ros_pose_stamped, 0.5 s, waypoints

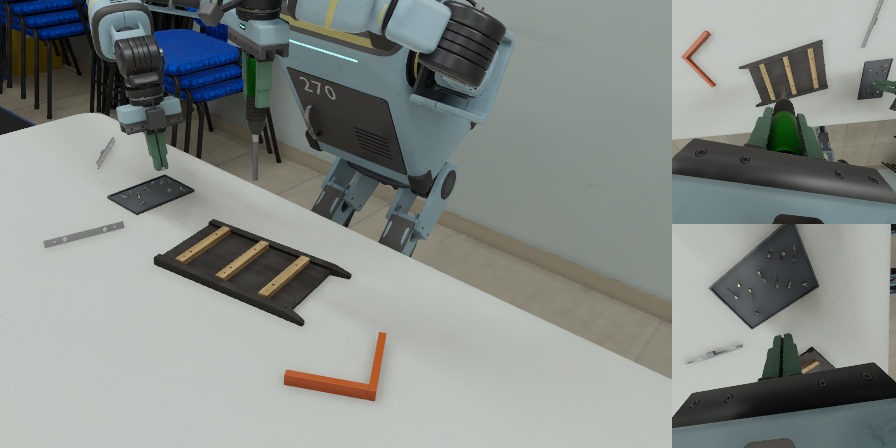R 435 -177 854, 0 24 -97, -94 33 8, 2. L 477 117 1087, 0 1 -100, -34 -94 -1, 31. Base. Camera 1221 830 1461, -70 -51 -50, -62 78 8
right_pose: {position: {x: 0.4351, y: -0.1767, z: 0.8538}, orientation: {x: -0.572, y: 0.812, z: 0.098, w: 0.067}}
right_gripper: {position: 0.0018}
left_pose: {position: {x: 0.4769, y: 0.1174, z: 1.0871}, orientation: {x: -0.985, y: 0.172, z: 0.001, w: 0.003}}
left_gripper: {position: 0.0310}
base: {forward: 0.0000, left: 0.0000, turn_left: 0.000}

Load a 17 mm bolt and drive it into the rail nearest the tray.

right_pose: {position: {x: 0.4547, y: -0.0680, z: 0.9108}, orientation: {x: -0.579, y: 0.667, z: 0.357, w: 0.304}}
right_gripper: {position: 0.0000}
left_pose: {position: {x: 0.4790, y: 0.0771, z: 1.0792}, orientation: {x: -0.985, y: 0.172, z: 0.000, w: 0.002}}
left_gripper: {position: 0.0000}
